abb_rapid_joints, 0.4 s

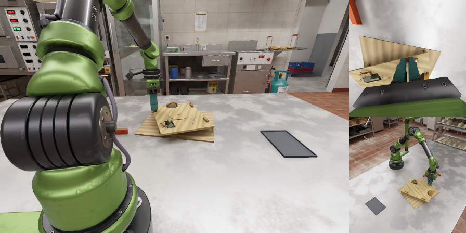R joints -8 40 -20 89 -1 63 47, 476 -52 59, 0 0 -100, 99 15 0, 11. Camera -174 -122 314, 90 -2 -43, -3 -100 -1
MoveAbsJ [-7.9,39.7,-20.0,89.0,-1.4,62.9,47.2], vmax, fine, tool0;
g_MoveTo 11.2;

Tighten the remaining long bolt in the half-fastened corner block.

MoveAbsJ [-1.8,38.1,-11.3,90.2,-8.1,61.2,16.8], vmax, fine, tool0;
